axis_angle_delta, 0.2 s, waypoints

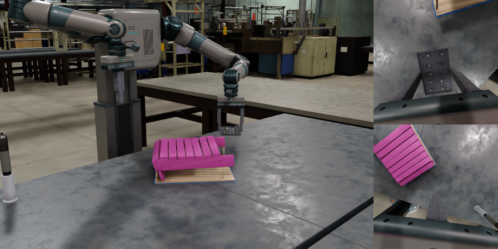R 509 -380 313, 0 0 -100, 18 -98 0, 0. L 504 254 81, 0 0 -100, -72 -69 0, 96. Base. Camera 1766 -1172 582, -72 65 -24, 67 74 -1

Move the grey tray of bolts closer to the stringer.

right position: 0.0 0.0 0.0; gripper: 0.0
left position: -1.5 -3.7 -2.4; rotation: -0.04 0.04 1.00 4.8; gripper: 8.5
base: 0.0 0.0 0.0
